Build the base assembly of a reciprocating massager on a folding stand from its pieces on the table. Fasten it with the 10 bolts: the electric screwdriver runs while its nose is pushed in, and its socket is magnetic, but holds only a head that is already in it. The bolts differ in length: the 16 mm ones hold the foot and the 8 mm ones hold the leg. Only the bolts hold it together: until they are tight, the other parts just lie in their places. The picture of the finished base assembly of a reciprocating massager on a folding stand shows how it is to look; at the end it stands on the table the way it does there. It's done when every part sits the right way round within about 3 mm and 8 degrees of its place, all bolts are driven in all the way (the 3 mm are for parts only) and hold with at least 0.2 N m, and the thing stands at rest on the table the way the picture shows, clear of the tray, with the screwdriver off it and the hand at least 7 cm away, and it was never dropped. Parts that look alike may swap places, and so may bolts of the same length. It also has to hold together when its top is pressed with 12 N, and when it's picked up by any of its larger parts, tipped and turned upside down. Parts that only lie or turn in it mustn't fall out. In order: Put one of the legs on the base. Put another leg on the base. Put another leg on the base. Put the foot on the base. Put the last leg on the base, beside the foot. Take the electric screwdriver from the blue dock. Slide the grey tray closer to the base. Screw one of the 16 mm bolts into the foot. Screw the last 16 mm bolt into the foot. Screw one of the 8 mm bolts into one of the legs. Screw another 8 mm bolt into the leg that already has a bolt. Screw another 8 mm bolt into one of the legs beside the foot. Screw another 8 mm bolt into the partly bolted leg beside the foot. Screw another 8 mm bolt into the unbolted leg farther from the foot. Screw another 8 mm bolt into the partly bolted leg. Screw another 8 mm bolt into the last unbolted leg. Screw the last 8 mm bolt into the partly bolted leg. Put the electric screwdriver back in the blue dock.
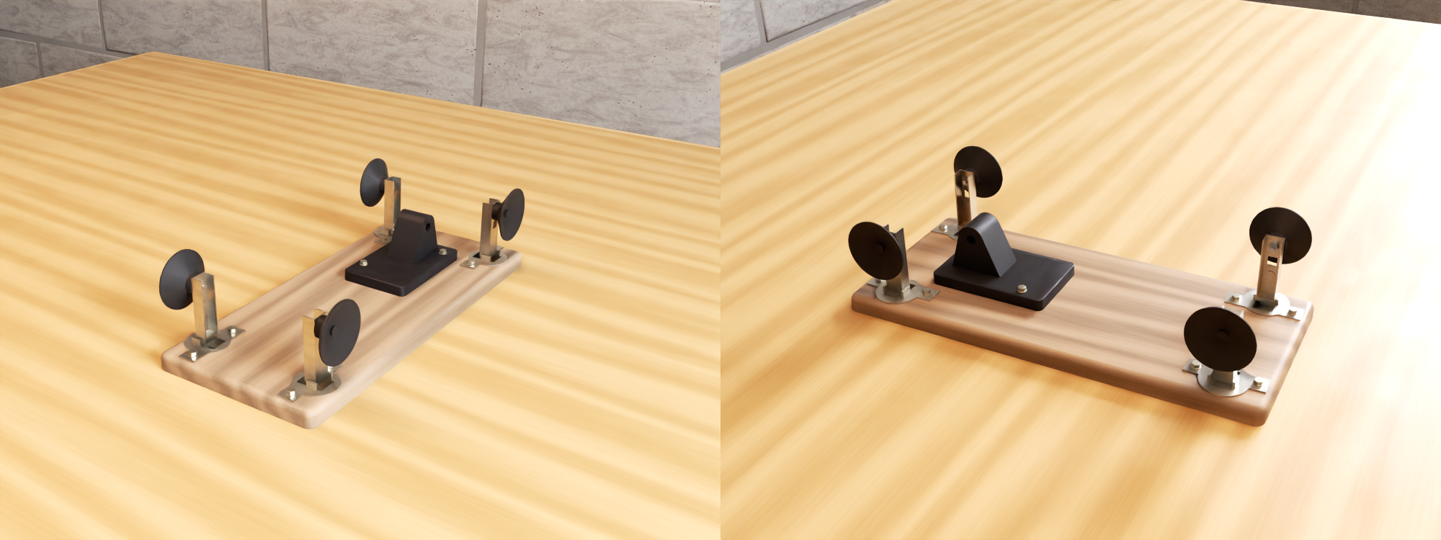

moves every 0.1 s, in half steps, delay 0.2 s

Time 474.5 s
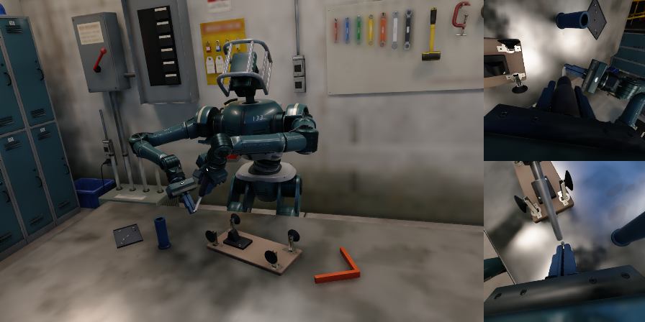C519 R439649552539579453423500436002e373599638 L455618534461580545445440558036e546583538

L497500503
L497500503
L498502501
hold
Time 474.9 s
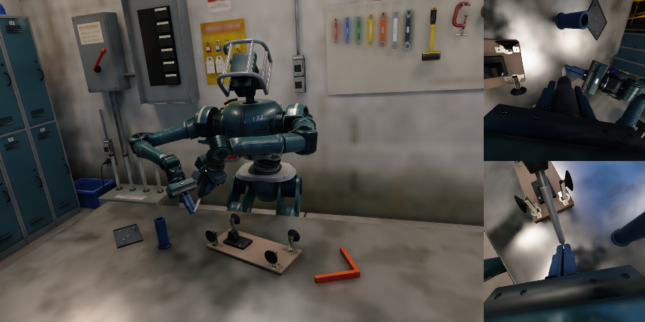C519 R439649552539579453423500436002e373599638 L455619534460580545445440558036e545584538

R500498500 L498500501
hold
L500500503494510505500
L501500502485528516500
L501500502477548528500
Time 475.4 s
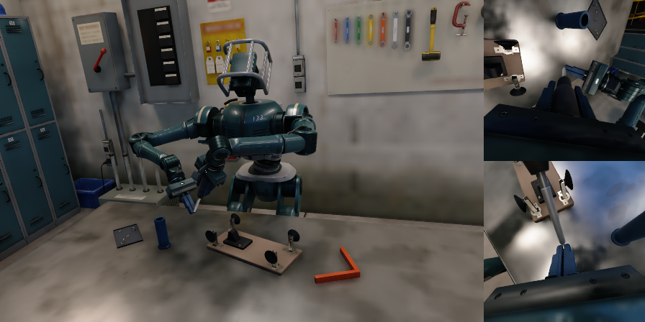C519 R439649553539579453423500436002e373599638 L454619534460580545445440558036e545584538

L501500502468566536500
L498500501462576541500
L500500503460580546500
L500500503463574543500
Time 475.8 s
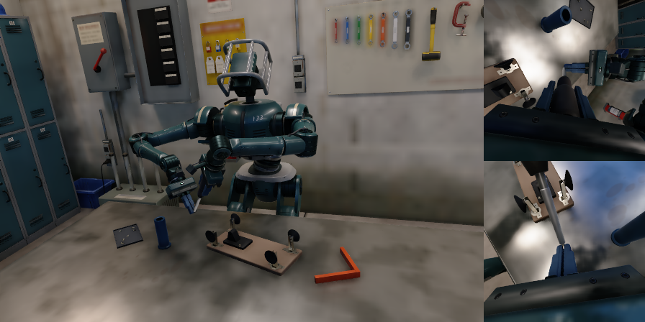C519 R439649552539579453423500436002e373599638 L454619535460580545481445581036e545586538

L500500500469562535500
L500498500480542523500
L500498500491518511500
hold
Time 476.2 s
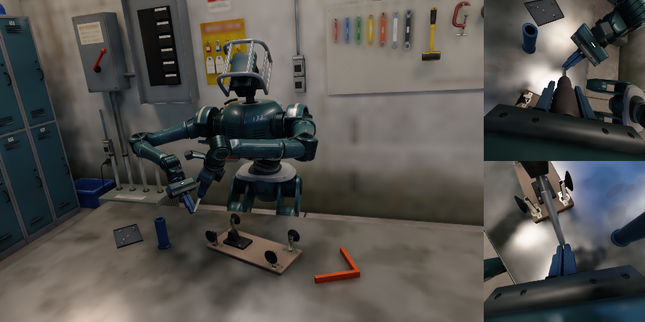C519 R439649552539579453423500436002e373599638 L454619535460580545542472586036e544590538

hold
hold
hold
hold
hold
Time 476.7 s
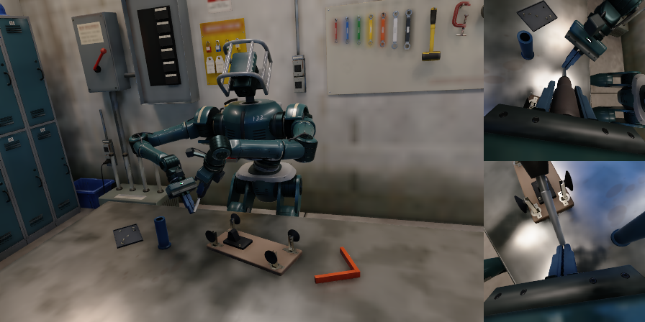C519 R439649552539579453423500436002e372599638 L454619535460580545550478584036e544590538

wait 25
R500502500500500500515
R500502500500500500508
hold
hold
hold
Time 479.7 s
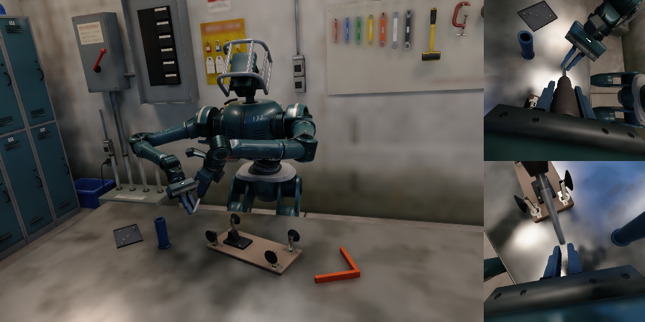C519 R439649552539579453423500436010e373599638 L454619535460580545550478584036e544590538

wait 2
R497496503 L506494495
R490492506500498503500 L514486488499498498500
R470492511499492508500 L530472474496494493500
R448494511502482517500 L547458459497490487500
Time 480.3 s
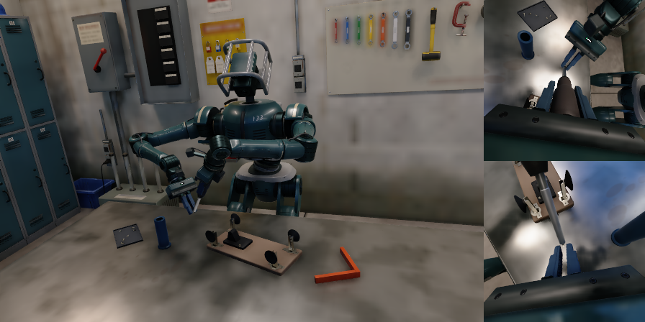C519 R439649553539579453423500436010e372599639 L454618535460580545550478584036e545590538

R428502502504472526500 L560452444495486483500
R410512494505464533500 L569454436493484480500
R401518491506456534500 L574458430490482480500
R401518491508454536500 L577464430489480478500
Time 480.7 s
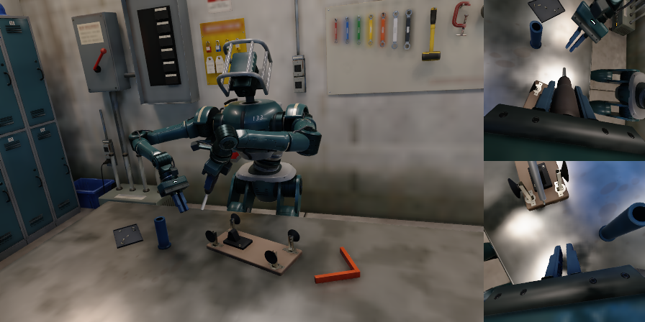C519 R428648554535584458433492427010e371596642 L464610526465585540542476588036e548583538

R401518491509452535500 L581472429490480480500
R397518489511450533500 L584480429488480481500
R399516488512450529500e508490464 L581484429488480481500
R397516486514450528500 L583486427488480481500
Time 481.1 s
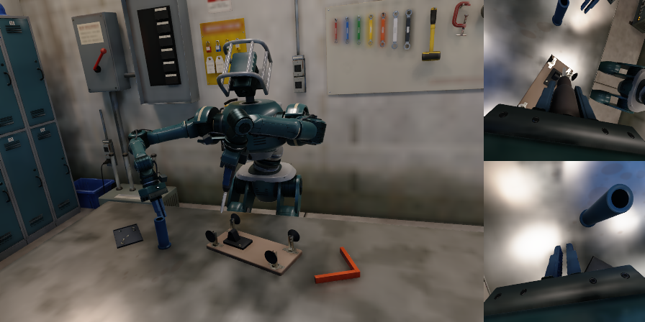C519 R407652552523594473465482408010e372595639 L481603511474592528525478594036e553575539

R399514488515450526500 L581486426487480482500
R401514491515452524500 L581486426487478482500
R418520492514460519500 L577492430487478482500
R442528495510472515500 L568506432484480482500
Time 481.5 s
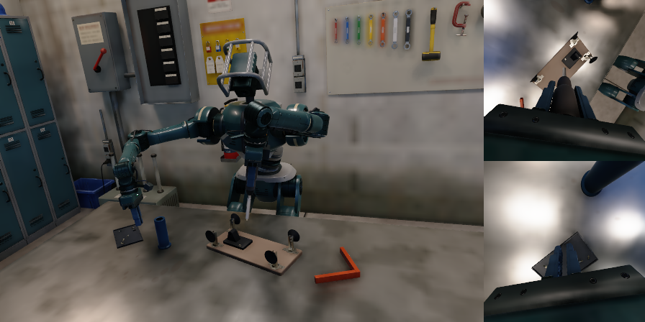C519 R382656549508599492510491401010e375594627 L502599493485598515504485599036e555569540

R468528497505484509500 L554532447484482485500
R487520498 L538556467487482488500
R497512497500498503500 L520572483491486492500
L505574493496494495500e524528494
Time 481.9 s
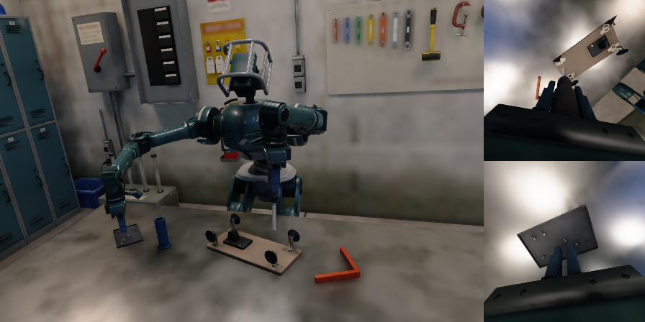C519 R371661548501600499528499404010e377595622 L515601481495600504490495599036e555568540

R498502501500500500500 L497568497497498497500
L496564501
L497550503
L498530501
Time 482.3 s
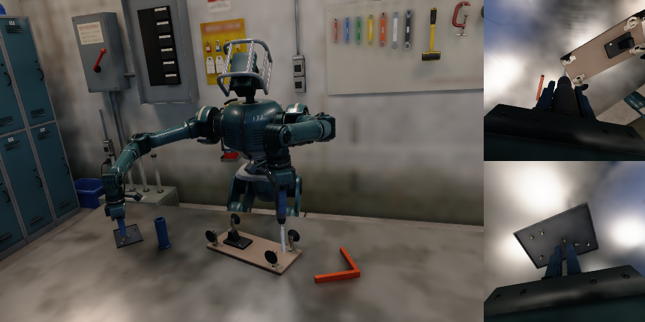C519 R370663548500600500529499404010e378595622 L517619478499600499483501598036e562577539

L498514501
hold
hold
hold
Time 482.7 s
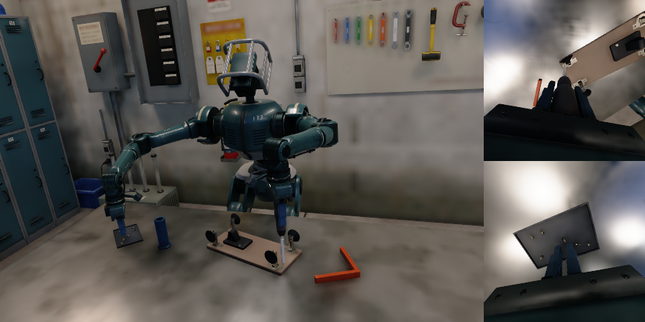C519 R370663548500600499529499404010e378595622 L517626478499600499483501598036e563579539

hold
hold
hold
hold
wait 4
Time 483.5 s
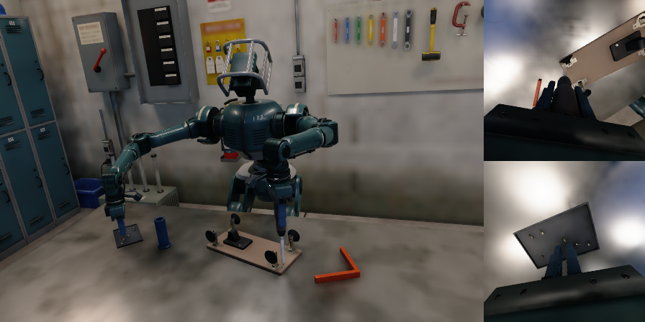C519 R370663548500600499529499404010e378595622 L517626478499600499483501598036e563579539

hold
hold
hold
hold
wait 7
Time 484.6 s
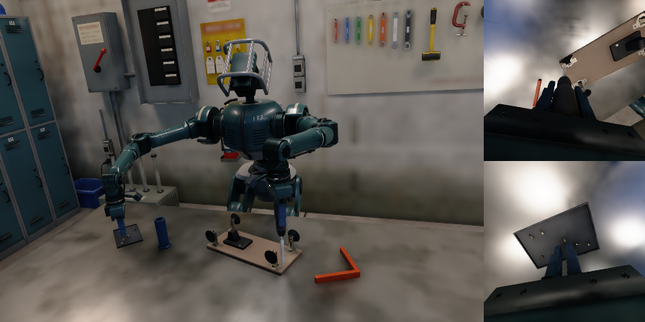C519 R370663548500600499529499404010e378595622 L517626478499600499483501598036e563579539

hold
hold
hold
hold
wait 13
